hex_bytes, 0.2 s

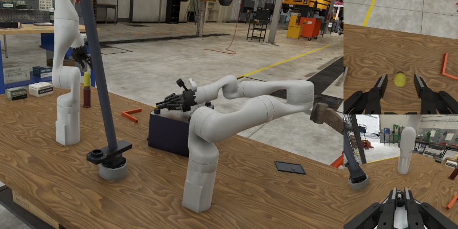R -1 434 1269, -94 31 -13, -18 -11 98, 15. L -434 388 1689, 22 87 45, 90 0 -44, 57. Camera 627, 3 35 94, 100 -10 0

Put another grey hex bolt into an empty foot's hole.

87580D7D8800800800D1D800800800800800800567
